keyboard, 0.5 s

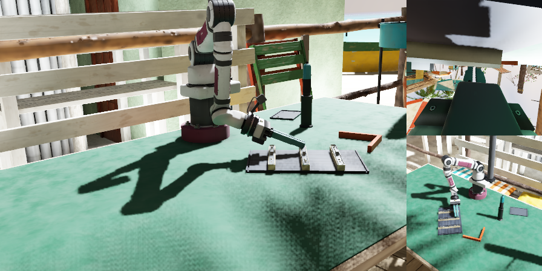R 262 359 1179, 92 38 -12, 14 -1 99, 6. Camera 396, -1 26 96, 100 5 0

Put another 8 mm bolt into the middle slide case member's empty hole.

> z15
